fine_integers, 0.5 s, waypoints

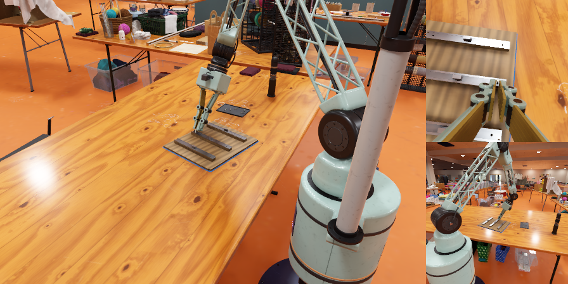R 644 -201 50, 11 45 -88, 97 -25 -1, 6. Base. Camera -7 943 728, 39 -77 -50, -89 -46 1
64418,-20089,4975,-22037,-17061,-5391,553,0,0,0

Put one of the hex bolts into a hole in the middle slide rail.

64417,-20090,4615,-22040,-17055,-5390,16,0,0,0
